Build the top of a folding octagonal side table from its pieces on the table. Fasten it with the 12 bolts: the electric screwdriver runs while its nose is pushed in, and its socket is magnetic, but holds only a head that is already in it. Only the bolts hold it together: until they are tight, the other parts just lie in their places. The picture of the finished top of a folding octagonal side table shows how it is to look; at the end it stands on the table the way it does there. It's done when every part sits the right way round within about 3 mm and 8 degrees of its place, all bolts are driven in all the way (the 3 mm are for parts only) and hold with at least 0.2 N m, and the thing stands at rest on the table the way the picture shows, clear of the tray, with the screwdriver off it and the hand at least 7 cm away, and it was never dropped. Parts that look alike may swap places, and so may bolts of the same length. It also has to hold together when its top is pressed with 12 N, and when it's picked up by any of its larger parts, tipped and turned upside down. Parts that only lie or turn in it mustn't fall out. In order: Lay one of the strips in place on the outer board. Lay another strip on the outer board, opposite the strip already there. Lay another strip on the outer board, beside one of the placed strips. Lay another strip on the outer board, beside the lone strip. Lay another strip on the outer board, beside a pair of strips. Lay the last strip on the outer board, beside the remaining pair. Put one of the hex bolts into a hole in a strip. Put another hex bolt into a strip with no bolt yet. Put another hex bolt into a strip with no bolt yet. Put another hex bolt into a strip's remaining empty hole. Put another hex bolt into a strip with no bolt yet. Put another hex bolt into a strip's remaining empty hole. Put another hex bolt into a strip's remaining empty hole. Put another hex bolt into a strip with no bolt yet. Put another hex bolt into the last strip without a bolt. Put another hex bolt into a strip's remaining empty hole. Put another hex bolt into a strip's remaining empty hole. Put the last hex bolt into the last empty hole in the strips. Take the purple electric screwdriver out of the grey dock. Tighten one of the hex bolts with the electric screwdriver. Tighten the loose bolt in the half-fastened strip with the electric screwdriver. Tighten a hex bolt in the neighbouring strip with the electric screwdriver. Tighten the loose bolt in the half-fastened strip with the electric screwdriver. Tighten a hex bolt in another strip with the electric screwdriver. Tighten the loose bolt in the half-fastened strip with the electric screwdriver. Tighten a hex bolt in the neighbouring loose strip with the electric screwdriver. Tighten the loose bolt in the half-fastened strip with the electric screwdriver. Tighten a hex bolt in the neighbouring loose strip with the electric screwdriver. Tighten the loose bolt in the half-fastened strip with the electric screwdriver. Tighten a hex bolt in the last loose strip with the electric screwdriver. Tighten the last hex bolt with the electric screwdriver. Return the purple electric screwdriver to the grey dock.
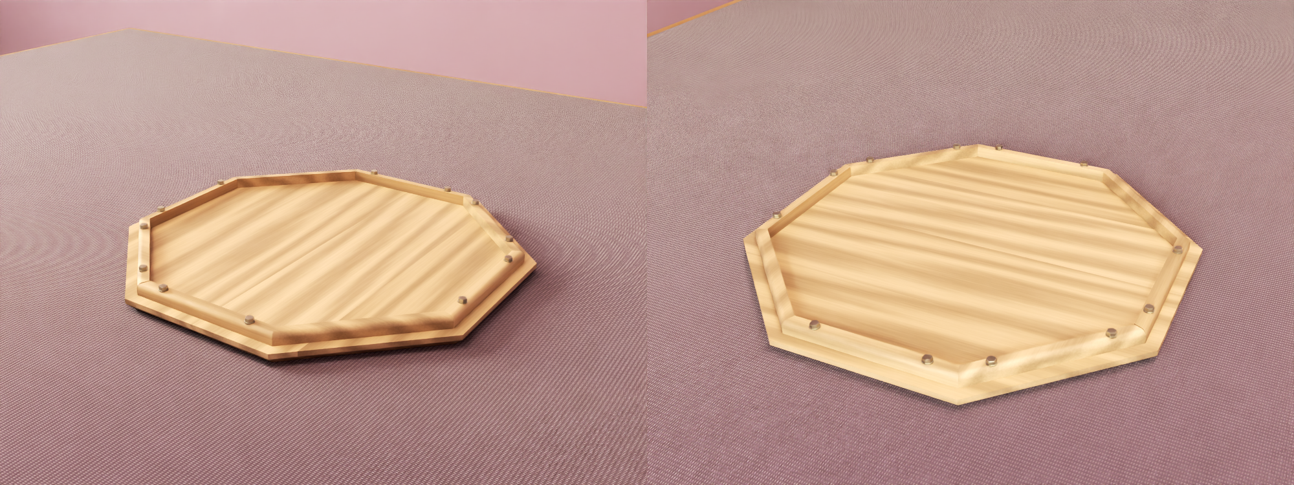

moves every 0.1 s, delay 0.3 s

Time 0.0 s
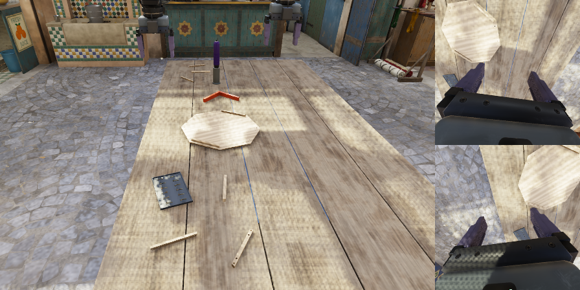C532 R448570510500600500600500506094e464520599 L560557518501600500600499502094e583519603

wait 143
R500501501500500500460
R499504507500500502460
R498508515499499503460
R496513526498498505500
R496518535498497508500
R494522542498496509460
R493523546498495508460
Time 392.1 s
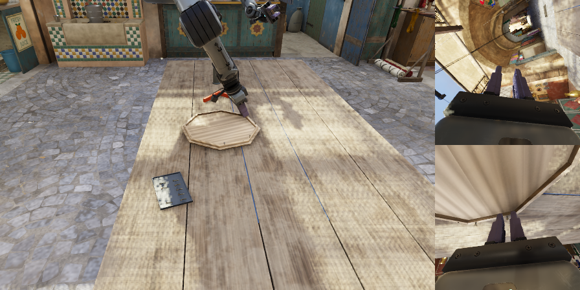C532 R534638537540589519464496593016e490531458 L568543608505479402563577487026e519504717

hold
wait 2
Re488507498
Re477513497
Re474515498
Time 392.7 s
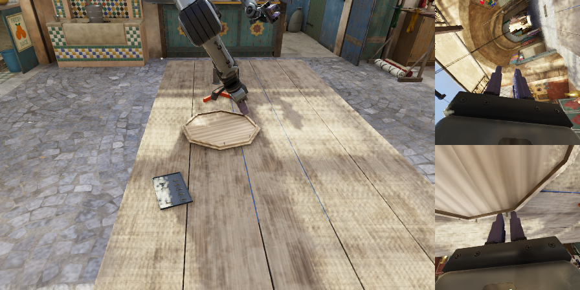C532 R534636537540589519464496593016e490530457 L568543608505479402563577487026e519504717

Re474514500
Re475514501
Re476514502
R500500500e475514503
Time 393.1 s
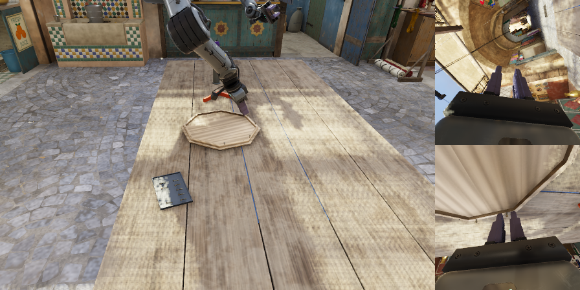C532 R534636537540590519464496593016e482535456 L568543608505479402563577487026e519504717

Re475514505
Re476514506
Re476514508
Re475514510
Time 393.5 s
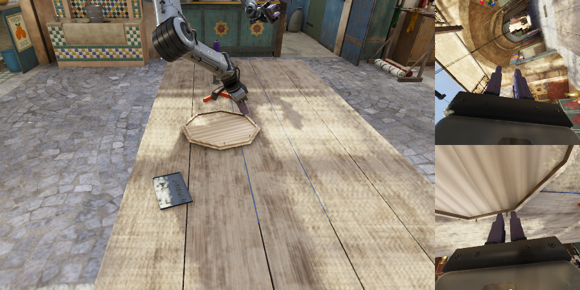C532 R534636537540590519464496593016e471541458 L568543608505479402563577487026e519504717

Re475515511
Re475515513
Re474515516
Re473515518
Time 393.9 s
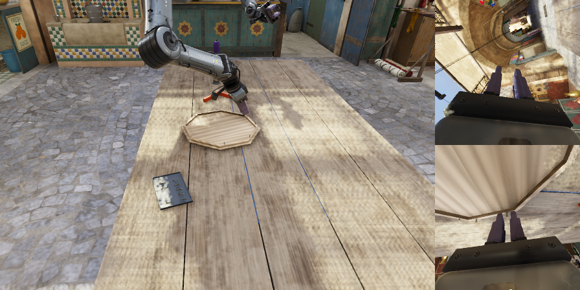C532 R534636537540590519464496593016e460548461 L568543608505479402563577487026e519504717

Re474516521
Re474516523
Re474515527
Re474515530
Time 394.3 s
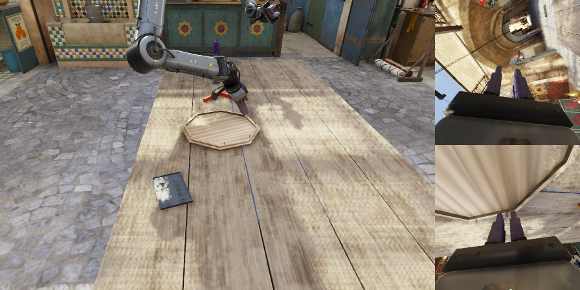C532 R534636537540590519464496593016e449555468 L568543608505479402563577487026e519504717

Re476514533
Re477513536
Re479512538
Re487507526
